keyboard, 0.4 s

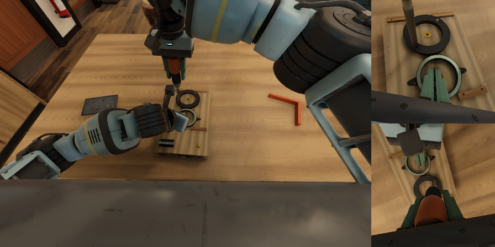R -32 285 361, 4 100 -5, -98 5 19, 37. L -14 420 287, 33 74 58, 87 0 -50, 2. Base. Camera 473, 0 86 52, 100 0 0

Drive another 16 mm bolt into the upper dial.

R> a2 s10 i5 e15 x37 L> x2
